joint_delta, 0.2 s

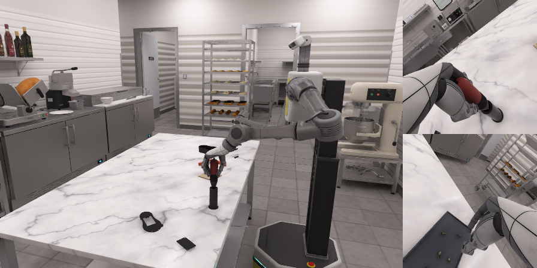R joints 9 16 17 91 -12 -77 45, 527 -581 807, 0 0 -100, 51 -86 0, 3, tips 17 37 122, 19 65 124, 7 47 80, -11 44 72. L joints -31 72 11 119 56 -42 22, 428 587 938, 4 -2 -100, -100 0 -4, 26, tips 15 -30 134, 27 -75 136, 7 -70 135, -11 -68 131. Torso joints 803. Base. Camera 140 1751 1424, 28 -93 -24, -96 -29 0

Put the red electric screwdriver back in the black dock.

R500500500500500500500501t500499500i499500500m500500500r500499500 L503493493494498507495485t510460482i495534485m500507498r500500500
